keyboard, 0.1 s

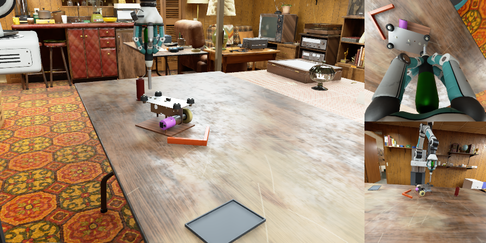R -122 157 1186, -1 100 -3, -23 2 97, 26, tips 0 -19 146, 20 -6 146, 13 18 146, -12 17 146, -18 -6 146. Base. Camera 437, 0 35 94, 100 0 0

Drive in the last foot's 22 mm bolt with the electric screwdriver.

> a4 s5 x15
